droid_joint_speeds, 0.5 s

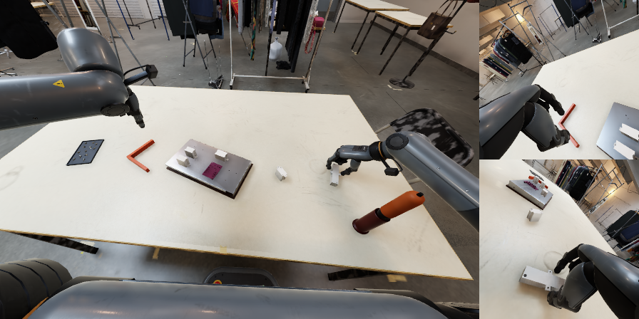R joints 4 72 -7 105 95 -60 -39, 518 -371 26, 1 3 -100, 62 79 3, 21, tips 17 20 124, 26 72 124, 6 43 75, -13 40 67. L joints 103 101 -97 134 69 -82 96, 522 327 242, 0 0 -100, -77 -64 0, 16, tips 17 -24 123, 25 -68 125, 6 -44 75, -13 -41 66. Torso joints 551. Base. Camera 127 3 540, 64 2 -77, 4 -100 0

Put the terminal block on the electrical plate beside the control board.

[0.00, -0.02, -0.02, -0.02, -0.01, 0.01, -0.02, 0.83, 0.000, 0.009, 0.000, 0.000, -0.004, 0.000, 0.000, 0.000, 0.000, 0.000, 0.000, 0.000, 0.00, 0.00, 0.00, 0.00, 0.00, 0.00, 0.00, 0.83, 0.000, 0.000, 0.000, 0.000, 0.000, 0.000, 0.000, 0.000, 0.000, 0.000, 0.000, 0.000, 0.000, 0.000, 0.000, 0.000]
